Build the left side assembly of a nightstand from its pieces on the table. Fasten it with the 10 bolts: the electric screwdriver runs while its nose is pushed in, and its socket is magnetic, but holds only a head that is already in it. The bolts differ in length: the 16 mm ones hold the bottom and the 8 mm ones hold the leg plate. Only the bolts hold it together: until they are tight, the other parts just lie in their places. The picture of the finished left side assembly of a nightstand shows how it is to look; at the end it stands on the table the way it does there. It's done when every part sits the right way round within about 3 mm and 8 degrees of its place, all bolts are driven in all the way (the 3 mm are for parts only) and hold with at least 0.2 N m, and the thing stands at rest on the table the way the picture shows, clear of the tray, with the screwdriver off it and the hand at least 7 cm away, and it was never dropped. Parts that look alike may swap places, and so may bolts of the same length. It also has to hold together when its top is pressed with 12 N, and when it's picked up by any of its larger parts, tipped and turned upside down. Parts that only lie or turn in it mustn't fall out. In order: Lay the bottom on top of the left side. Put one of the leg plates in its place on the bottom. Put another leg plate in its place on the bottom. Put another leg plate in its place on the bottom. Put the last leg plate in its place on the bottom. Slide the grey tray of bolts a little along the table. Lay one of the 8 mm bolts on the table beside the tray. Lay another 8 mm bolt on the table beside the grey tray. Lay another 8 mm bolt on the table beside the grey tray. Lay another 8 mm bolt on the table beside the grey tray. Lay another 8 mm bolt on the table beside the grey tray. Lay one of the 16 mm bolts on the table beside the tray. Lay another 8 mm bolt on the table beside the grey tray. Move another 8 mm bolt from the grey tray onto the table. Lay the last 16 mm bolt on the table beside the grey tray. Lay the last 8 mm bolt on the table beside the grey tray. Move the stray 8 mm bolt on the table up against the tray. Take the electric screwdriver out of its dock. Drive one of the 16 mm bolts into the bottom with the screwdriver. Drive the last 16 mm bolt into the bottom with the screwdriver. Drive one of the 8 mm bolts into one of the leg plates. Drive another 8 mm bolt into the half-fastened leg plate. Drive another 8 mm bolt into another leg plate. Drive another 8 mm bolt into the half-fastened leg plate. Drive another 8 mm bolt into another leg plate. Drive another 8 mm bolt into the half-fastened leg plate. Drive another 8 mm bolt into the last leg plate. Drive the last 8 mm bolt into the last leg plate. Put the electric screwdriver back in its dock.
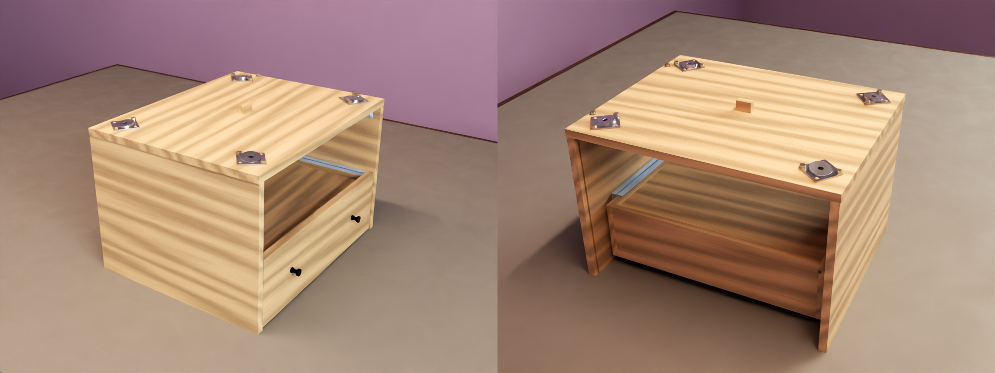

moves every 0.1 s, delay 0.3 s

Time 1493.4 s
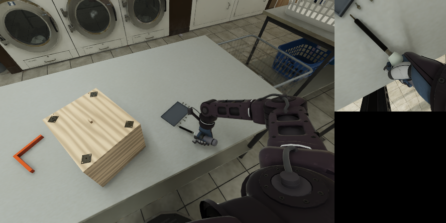C551 R531664333453557432550580533000t530555585i516529560m505528560r493524557l482524556e574578313 E474551

R508480492
R508478496
R509480506
R510485520
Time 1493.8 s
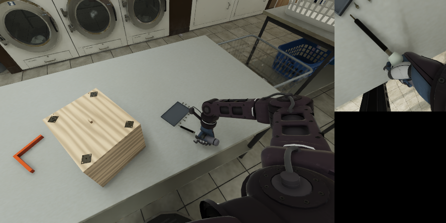C551 R532662332453557432550580533000t530555585i516529560m505528560r493524557l482524556e577576312 E474551

R511492534t498504497
R509497534
R504499519
hold
